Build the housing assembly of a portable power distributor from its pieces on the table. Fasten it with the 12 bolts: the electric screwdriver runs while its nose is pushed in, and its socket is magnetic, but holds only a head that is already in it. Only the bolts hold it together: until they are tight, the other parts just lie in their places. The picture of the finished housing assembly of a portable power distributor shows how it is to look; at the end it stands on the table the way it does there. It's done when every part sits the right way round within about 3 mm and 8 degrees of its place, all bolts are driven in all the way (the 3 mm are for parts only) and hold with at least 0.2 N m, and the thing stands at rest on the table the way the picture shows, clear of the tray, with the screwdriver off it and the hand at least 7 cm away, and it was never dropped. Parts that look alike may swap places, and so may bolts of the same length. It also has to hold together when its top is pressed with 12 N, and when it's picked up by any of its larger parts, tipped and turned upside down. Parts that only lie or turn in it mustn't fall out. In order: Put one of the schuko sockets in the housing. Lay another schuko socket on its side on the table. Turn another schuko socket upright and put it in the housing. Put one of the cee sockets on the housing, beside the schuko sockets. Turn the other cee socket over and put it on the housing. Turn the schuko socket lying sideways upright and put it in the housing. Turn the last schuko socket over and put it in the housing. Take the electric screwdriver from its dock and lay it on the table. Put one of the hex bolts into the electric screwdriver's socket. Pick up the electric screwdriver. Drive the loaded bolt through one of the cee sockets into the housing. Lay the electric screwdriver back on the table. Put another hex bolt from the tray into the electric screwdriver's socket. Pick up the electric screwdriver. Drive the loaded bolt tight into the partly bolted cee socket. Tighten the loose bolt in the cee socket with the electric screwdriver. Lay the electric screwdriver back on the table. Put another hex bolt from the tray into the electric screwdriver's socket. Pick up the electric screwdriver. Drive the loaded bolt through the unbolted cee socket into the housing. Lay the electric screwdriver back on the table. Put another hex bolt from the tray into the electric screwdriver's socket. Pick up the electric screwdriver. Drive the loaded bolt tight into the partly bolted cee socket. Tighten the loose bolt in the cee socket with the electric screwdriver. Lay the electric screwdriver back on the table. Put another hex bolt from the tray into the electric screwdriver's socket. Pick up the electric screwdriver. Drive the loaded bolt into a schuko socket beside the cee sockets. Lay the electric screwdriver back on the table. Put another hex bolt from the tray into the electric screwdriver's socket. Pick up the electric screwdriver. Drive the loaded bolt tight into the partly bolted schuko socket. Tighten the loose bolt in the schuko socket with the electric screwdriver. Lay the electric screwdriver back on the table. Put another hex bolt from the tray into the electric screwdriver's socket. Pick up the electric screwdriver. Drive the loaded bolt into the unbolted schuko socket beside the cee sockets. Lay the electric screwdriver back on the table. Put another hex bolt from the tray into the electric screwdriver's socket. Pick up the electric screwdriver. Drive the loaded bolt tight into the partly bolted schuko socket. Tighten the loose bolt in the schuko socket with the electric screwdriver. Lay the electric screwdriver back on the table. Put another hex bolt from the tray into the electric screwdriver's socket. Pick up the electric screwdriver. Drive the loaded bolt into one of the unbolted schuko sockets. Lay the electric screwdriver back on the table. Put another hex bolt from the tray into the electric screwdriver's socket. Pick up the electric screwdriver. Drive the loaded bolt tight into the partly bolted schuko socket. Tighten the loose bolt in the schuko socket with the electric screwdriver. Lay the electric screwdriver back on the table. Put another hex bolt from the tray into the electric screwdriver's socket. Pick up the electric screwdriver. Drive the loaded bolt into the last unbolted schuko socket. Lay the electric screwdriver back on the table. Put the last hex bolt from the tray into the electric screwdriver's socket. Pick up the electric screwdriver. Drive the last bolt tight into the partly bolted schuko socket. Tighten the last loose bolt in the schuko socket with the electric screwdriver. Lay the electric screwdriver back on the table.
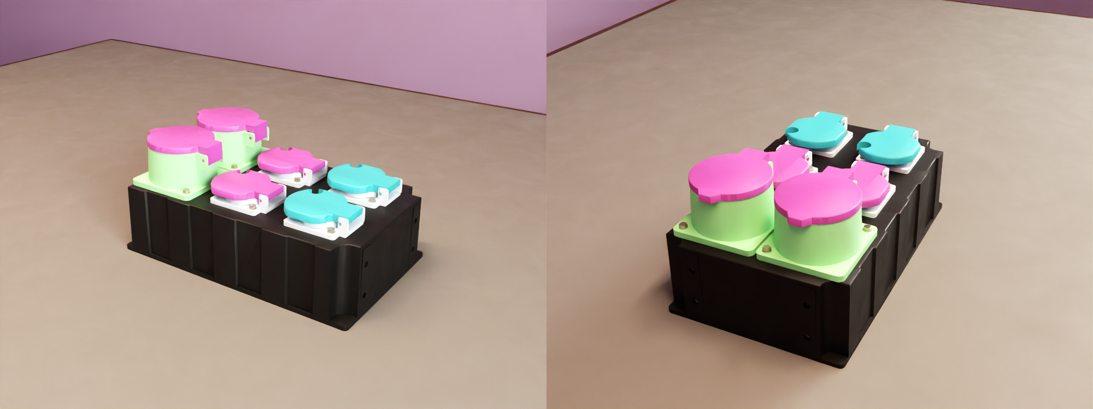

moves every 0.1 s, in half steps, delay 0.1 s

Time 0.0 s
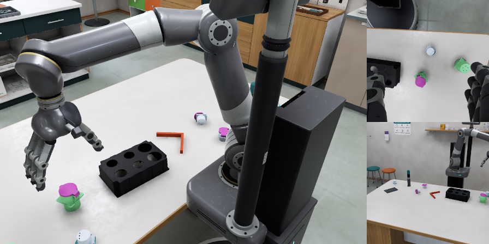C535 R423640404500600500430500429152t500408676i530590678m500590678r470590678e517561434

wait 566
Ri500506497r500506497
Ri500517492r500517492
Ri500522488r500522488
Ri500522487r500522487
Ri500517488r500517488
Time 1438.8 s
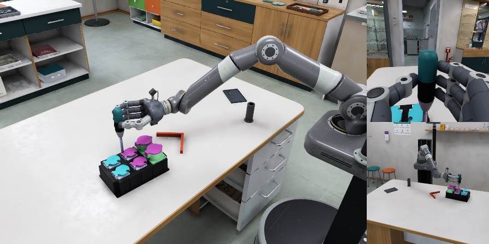C535 R440670494414500450450500586030t500471675i530524678m500524678r470524678e581612529

hold
hold
hold
hold
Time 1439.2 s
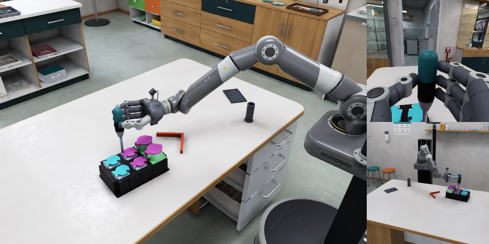C535 R440670494414500450450500586030t500471675i530524678m500524678r470524678e580612530

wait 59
R502498501
R500500503
R502500504
R504502501
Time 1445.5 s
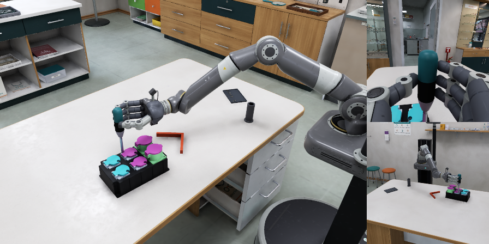C535 R440670494414500450450500586030t500471675i530524678m500524678r470524678e580612530

R504500501
R497500503
R493500502
R497500495
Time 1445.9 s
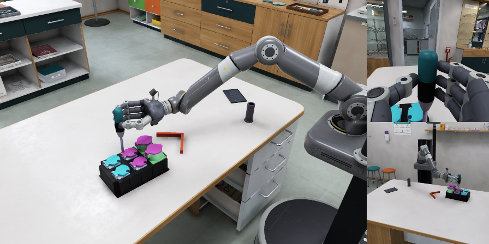C535 R440670495414500450450500586030t500471675i530524678m500524678r470524678e580612530

hold
R505502497
R506502502
R499500504
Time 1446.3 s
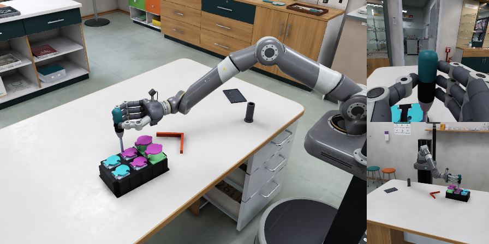C535 R440670494414500450450500586030t500471675i530524678m500524678r470524678e580612530

R495500503
R495502496
R502502494
R507502498
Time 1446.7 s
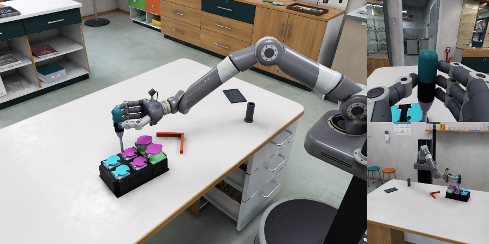C535 R440670494414500450450500586030t500471675i530524678m500524678r470524678e580613530

R506502502
R500502506
R495504503
R495504496
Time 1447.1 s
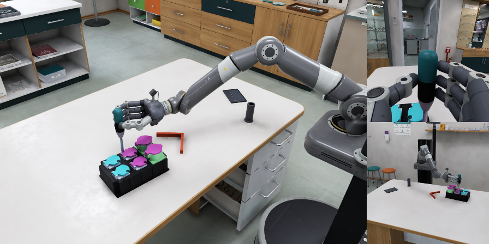C535 R440670494414500450450500586030t500471675i530524678m500524678r470524678e580613530

R500504494
R504504498
R504504501
hold
